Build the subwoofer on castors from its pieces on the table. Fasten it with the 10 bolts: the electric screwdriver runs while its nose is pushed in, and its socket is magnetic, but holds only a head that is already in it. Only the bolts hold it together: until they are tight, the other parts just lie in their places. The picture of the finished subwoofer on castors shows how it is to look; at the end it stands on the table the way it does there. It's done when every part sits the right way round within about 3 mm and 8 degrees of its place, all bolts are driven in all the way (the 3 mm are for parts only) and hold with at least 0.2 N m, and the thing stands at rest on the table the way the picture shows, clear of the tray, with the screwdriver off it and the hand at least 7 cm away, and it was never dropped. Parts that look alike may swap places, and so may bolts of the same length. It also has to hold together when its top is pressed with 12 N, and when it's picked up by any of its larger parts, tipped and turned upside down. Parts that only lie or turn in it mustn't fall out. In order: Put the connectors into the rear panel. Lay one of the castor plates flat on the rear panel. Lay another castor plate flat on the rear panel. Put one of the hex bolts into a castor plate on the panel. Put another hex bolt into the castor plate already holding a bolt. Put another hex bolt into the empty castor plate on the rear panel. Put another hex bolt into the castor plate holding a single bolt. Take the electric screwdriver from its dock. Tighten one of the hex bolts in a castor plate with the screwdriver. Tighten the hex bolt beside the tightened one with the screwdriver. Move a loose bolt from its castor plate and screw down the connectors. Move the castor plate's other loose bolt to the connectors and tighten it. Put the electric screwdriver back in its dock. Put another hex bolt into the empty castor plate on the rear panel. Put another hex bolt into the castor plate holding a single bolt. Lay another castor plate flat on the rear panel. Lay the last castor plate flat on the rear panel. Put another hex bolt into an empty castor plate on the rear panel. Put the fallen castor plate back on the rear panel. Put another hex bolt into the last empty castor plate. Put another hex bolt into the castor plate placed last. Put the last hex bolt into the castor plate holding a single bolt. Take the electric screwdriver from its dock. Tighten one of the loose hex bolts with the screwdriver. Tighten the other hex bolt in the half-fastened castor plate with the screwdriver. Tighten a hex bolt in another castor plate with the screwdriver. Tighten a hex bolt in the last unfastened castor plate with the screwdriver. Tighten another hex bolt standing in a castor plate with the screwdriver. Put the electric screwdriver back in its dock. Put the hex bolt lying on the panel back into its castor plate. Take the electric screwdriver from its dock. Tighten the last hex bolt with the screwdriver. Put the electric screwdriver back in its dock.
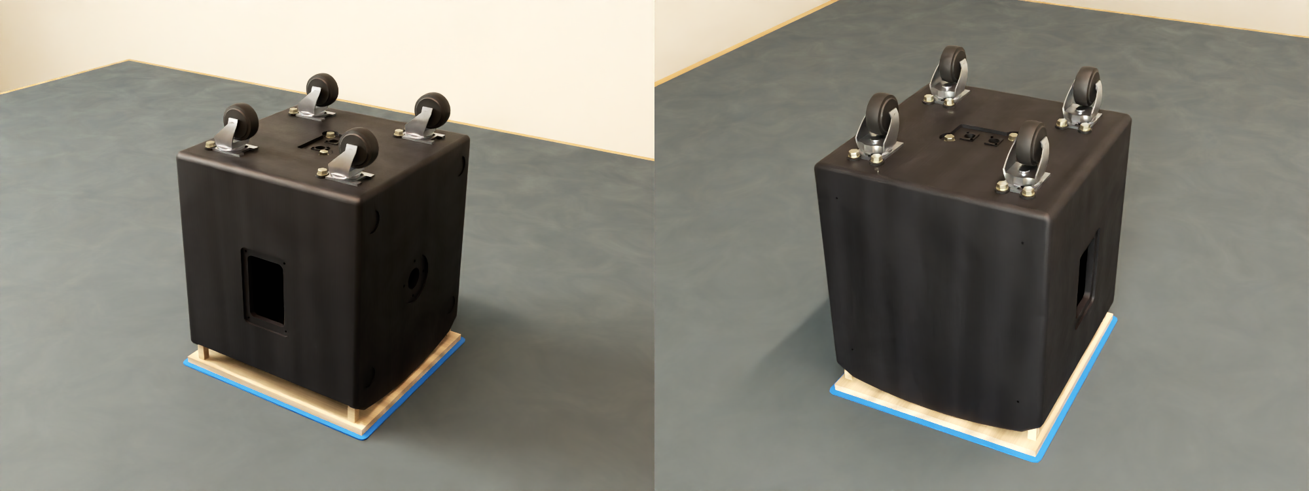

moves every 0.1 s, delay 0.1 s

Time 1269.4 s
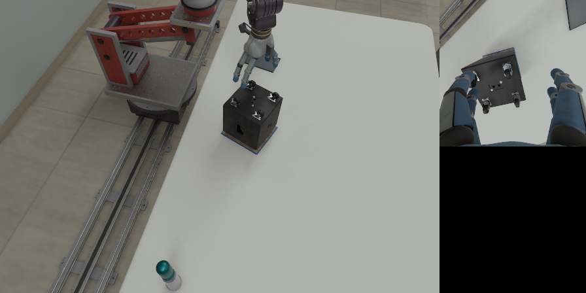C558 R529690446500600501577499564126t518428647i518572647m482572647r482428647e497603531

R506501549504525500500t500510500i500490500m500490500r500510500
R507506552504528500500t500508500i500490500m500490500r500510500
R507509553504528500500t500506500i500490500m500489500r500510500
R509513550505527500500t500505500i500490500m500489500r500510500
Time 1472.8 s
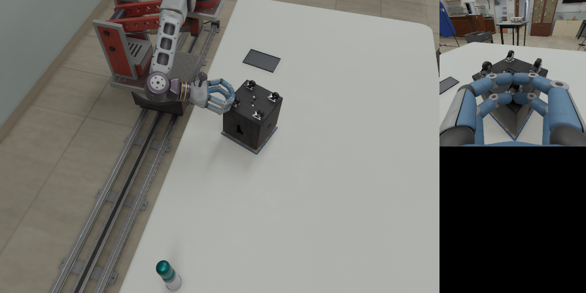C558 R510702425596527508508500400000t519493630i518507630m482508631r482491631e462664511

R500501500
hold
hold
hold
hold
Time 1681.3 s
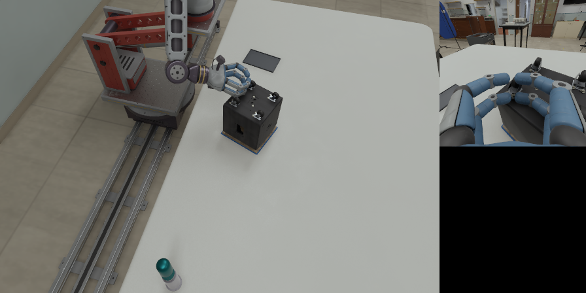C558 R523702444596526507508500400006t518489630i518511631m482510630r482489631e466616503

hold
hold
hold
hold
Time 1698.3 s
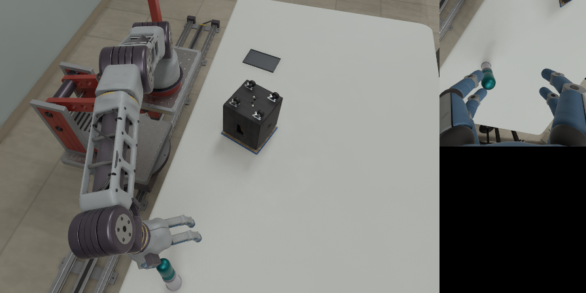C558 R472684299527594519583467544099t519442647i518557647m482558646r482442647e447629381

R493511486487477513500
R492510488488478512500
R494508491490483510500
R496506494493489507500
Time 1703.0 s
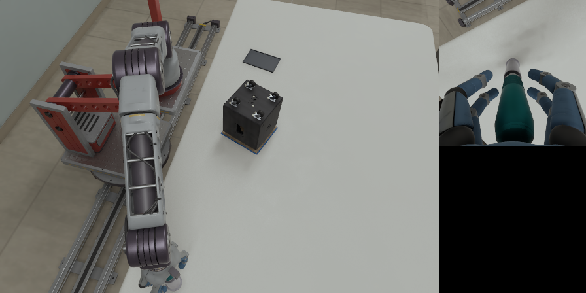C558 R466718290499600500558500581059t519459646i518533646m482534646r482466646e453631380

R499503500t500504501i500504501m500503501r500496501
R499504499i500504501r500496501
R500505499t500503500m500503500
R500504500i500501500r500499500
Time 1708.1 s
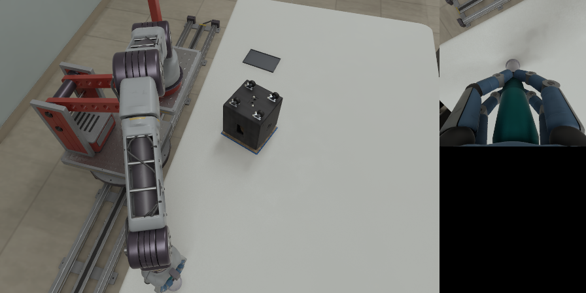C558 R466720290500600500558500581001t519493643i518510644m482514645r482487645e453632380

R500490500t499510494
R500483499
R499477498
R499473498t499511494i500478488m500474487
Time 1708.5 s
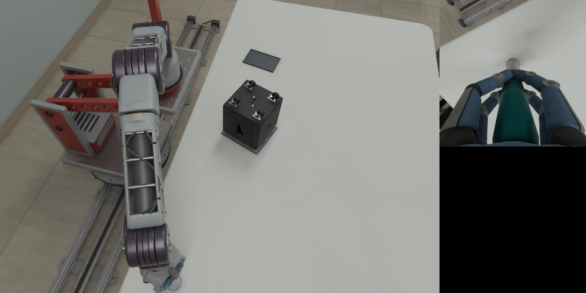C558 R466715290499600500558500581001t519492643i518510644m482514645r482487645e453631381

R499472498t499512494i500477487m500473486r500527486
R500471499
R501470499
R501469500m500474486r500526486
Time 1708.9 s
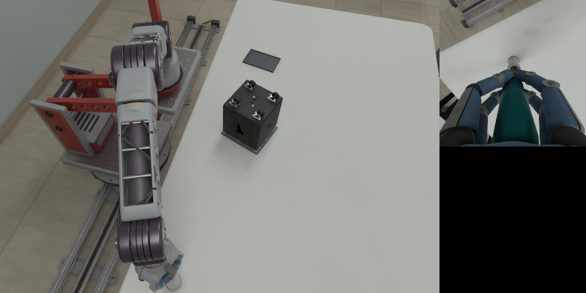C558 R466704290499600500558500581001t519493643i518510644m482513645r482487645e453629382

R501470502t499511494i500478488
R502470504m500475487r500525487
R504470508i500479488
R506470517t499510494m500476487
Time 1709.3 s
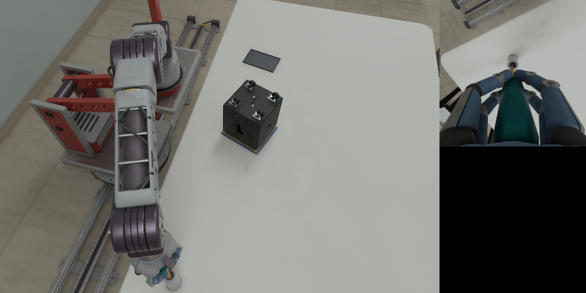C558 R466692291499600500558500581001t519493643i518510644m482514645r482487645e453626383

R509470526
R514473533
R517474537t499511494i500478488m500475487
R516472540t499512494i500477487m500474486r500527486
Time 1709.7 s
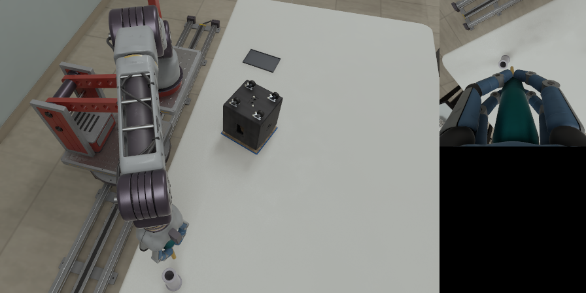C558 R471680302499600500558501581001t519493643i518509644m482514645r482487645e454613393

R515469541
R513468541
R514470542500500499500r500526486
R514475542t499511494i500478488m500475487
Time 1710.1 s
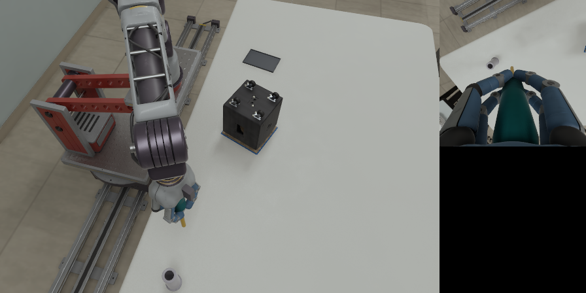C558 R477668319500600499558501581001t519493643i518509644m482513645r482487645e455599409

R515480542i500479488r500525487
R516486541t499510494m500476487
R517489543
R519493546i500479489
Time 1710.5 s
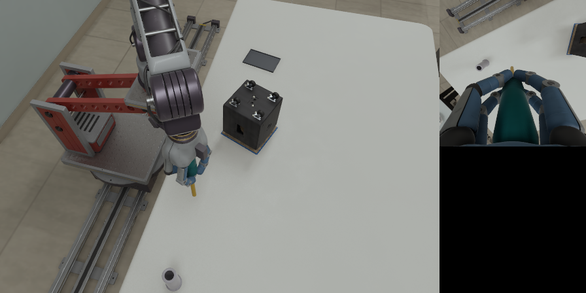C558 R483661337500600499558501581001t519493643i518509644m482513645r482487645e455588425

R520495549t499511494i500479488m500475487
R521496550i500478487m500474486r500526486
R521495550
R520494548
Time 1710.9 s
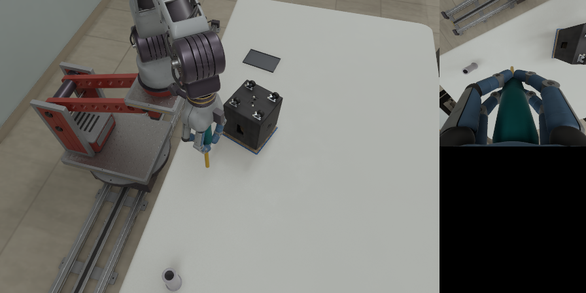C558 R491659357500600499558501581001t519493643i518509644m482513645r482487645e454582441

R518493548
R516493548i500478488
R516492549
R517493550
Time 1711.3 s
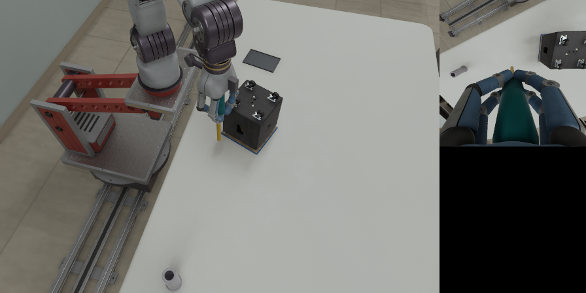C558 R498657378500600499558501581000t519493643i518509644m482513645r482487645e450578456

R518494551
R520497549
R520500547501500499500
R519504547
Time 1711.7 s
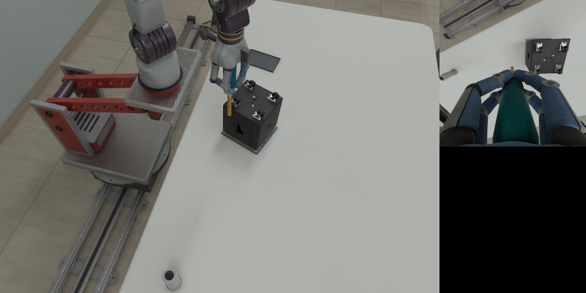C558 R506655398500600499558501581000t519493643i518509644m482513645r482487645e445576467

R518508548
R518513549
R518515550m500475487
R517515550500500499500
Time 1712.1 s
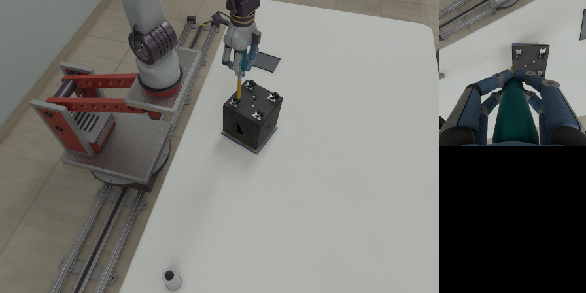C558 R513660419501600499558501581000t519493643i518509644m482513645r482487645e439576473

R516513548
R514510543
R512509535
R509506524i500479488
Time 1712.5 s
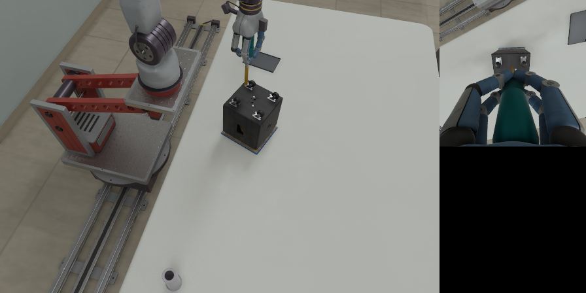C558 R519665438502600498558501581000t519493643i518509644m482513645r482487645e435576475

R506504515
hold
R502500502
hold
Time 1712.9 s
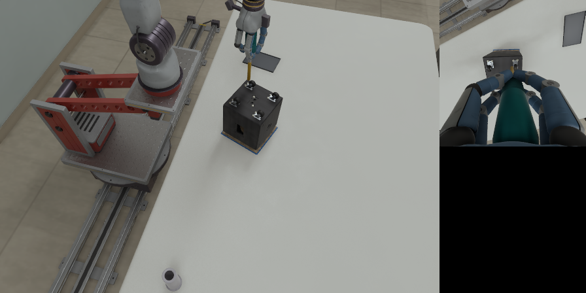C558 R522667443502600498558500581000t519493643i518509644m482513645r482487645e435576474

hold
hold
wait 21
R499501500
R498505501502500501500
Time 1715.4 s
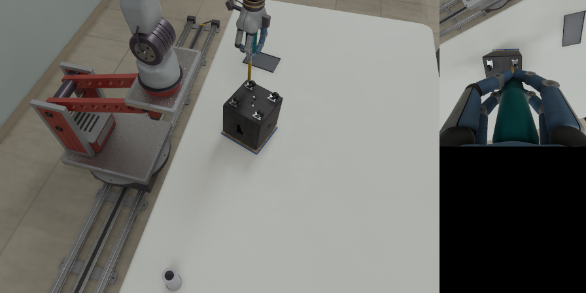C558 R522667443502600499558500581000t519493643i518509644m482513645r482487645e436576474

R497509502503500502500
R497512503504500502500
R497512502503500502500
R498511501502500501500
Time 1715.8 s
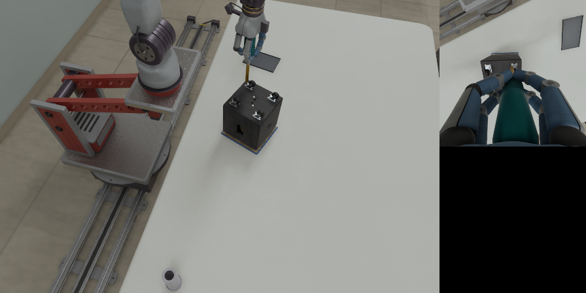C558 R521672444500600503558498581000t519493643i518509644m482513645r482487645e437576474

R499509501
R500507500
R500505500
R500502500
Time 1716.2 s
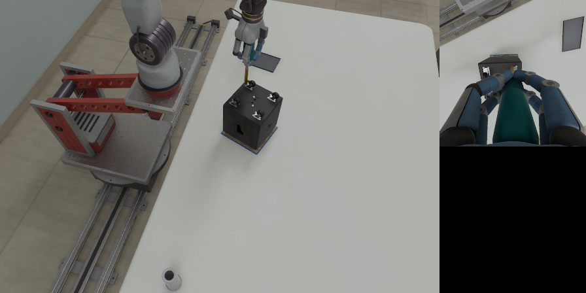C558 R520676445499600504558497581000t519493643i518509644m482513645r482487645e439576473

hold
hold
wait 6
R500500500
R500501500
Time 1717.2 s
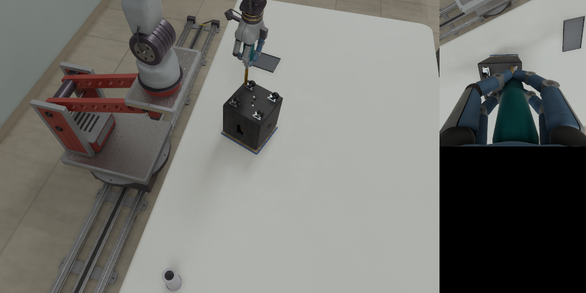C558 R520676445499600504558497581000t519493643i518509644m482513645r482487645e440576473

R500501500
R500501500
hold
R500501500
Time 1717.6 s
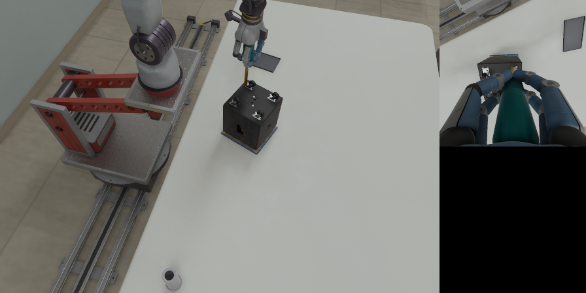C558 R520677445499600504558497581000t519493643i518509644m482513645r482487645e440576473

hold
R500502500
hold
R500503500
Rr500525487
R500503500
R500503500
hold
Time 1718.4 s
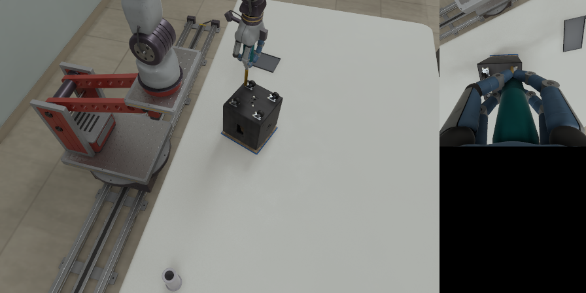C558 R520677445499600504558497581000t519493643i518509644m482513645r482487645e440576473

R500503500
hold
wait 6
R500503500
hold
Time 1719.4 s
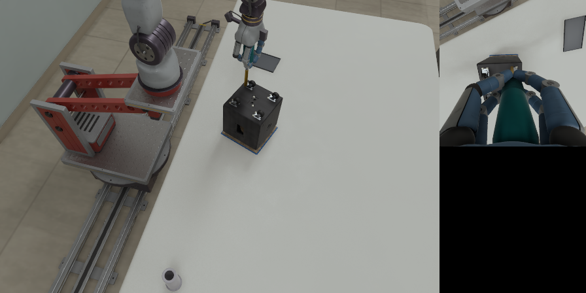C558 R520678445499600504558497581000t519493643i518509644m482513645r482487645e440576472

hold
hold
R499503500
hold
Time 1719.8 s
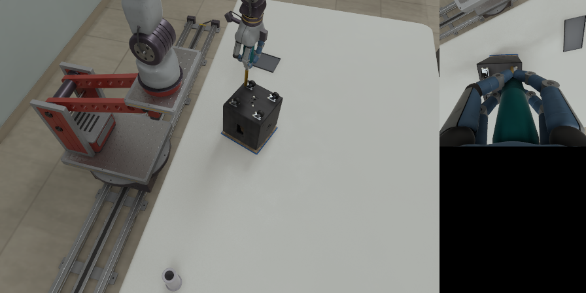C558 R520678445499600504558497581000t519493643i518509644m482513645r482487645e441576472

hold
hold
hold
R500503500
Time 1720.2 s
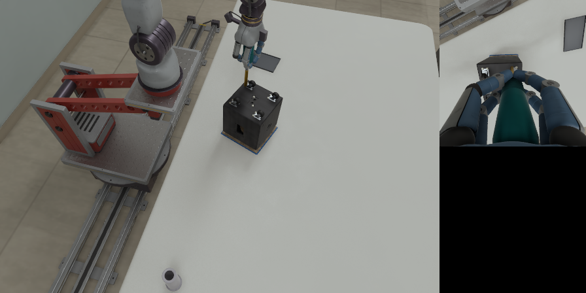C558 R520678445499600504558497581000t519493643i518509644m482513645r482487645e440576472

hold
hold
Rm500476487
hold
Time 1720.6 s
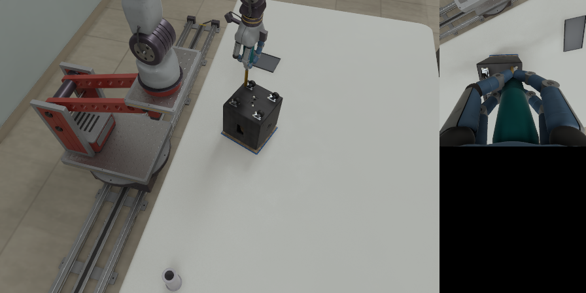C558 R520678445499600504558497581000t519493643i518509644m482513645r482487645e441576472

R499503500
hold
hold
R500503500
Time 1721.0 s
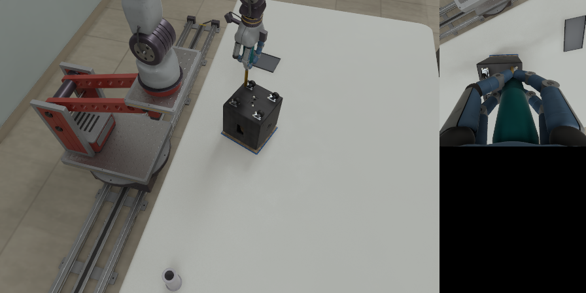C558 R520678445499600504558497581000t519493643i518509644m482513645r482487645e441576472

hold
hold
hold
R499503501
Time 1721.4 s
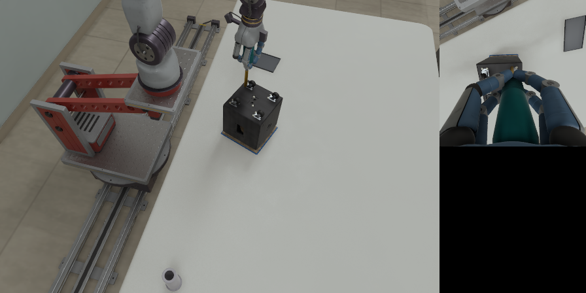C558 R520678445499600504558497581000t519493643i518509644m482513645r482487645e441576472

hold
R500503500
R500503500
hold
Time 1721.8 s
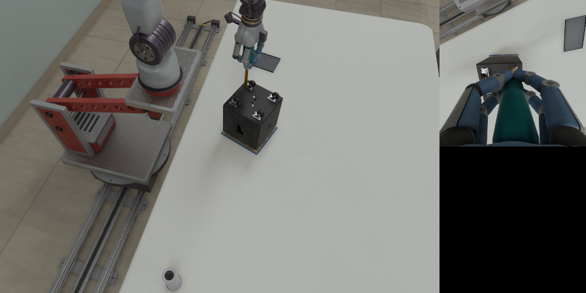C558 R520678445499600504558497581000t519493643i518509644m482513645r482487645e441576472

hold
R499503500
hold
R500504500
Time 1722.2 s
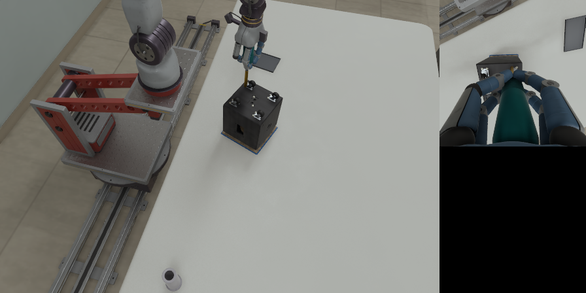C558 R520679445499600504558497582000t519493643i518508644m482513645r482488645e441576472

Rm500475487
Rr500525487
hold
hold
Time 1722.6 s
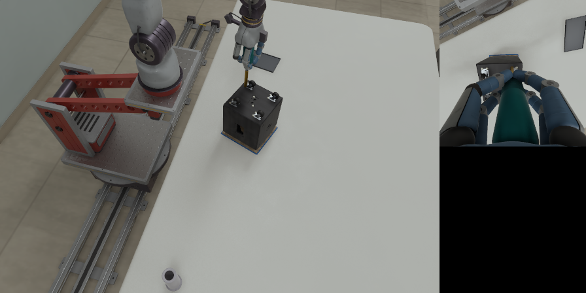C558 R520679445499600504558497582000t520493643i518508644m482513645r482488645e441576472

hold
Rr500525487
hold
hold
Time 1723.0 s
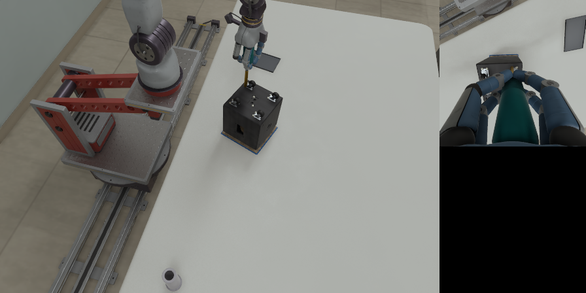C558 R520679445499600504558497581000t520493643i518508644m482513645r482488645e441576472

hold
hold
hold
hold
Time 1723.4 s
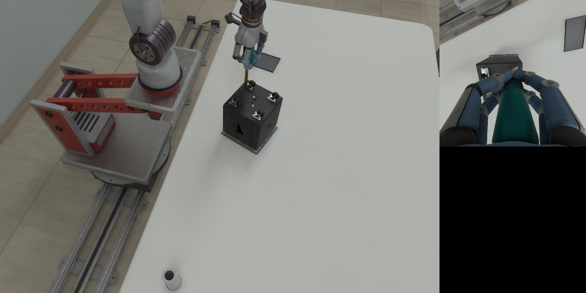C558 R520679445499600504558497581000t520493643i518508644m482513645r482488645e441576472

hold
hold
hold
hold
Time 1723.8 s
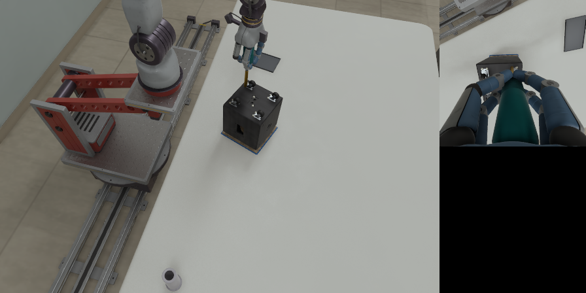C558 R520679445499600504558497581000t520493643i518508644m482513645r482488645e441576472

hold
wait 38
R499502500
R499500500
R499496500
